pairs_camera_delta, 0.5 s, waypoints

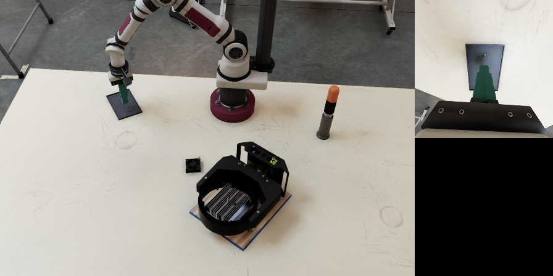R -312 -145 1807, 1 67 74, -92 29 -26, 0. Camera 1267, 0 -68 -73

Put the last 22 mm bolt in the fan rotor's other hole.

position x=+14 y=-1 z=-2 rotation rx=+4.4 ry=+24.6 rz=+26.0 grip=+15
